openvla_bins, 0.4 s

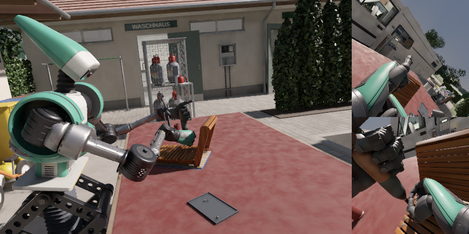R 63 118 1273, 10 37 93, 99 -8 -7, 0, tips 17 42 104, 20 50 107, 6 45 65, -10 43 58, -22 41 53. L 45 -17 1181, 13 26 -96, -96 27 -6, 0, tips 57 -98 78, 23 -36 63, 5 -37 70, -11 -34 70, -28 -40 73. Base. Camera 481, -9 -97 -22

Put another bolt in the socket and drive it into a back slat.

131 129 125 128 129 129 0 128 129 128 128 128 128 128 127 129 128 127 129 128 128 128 128 128 128 133 127 130 1 128 128 128 128 128 128 128 128 128 128 128 128 128 128 128 128 128 128
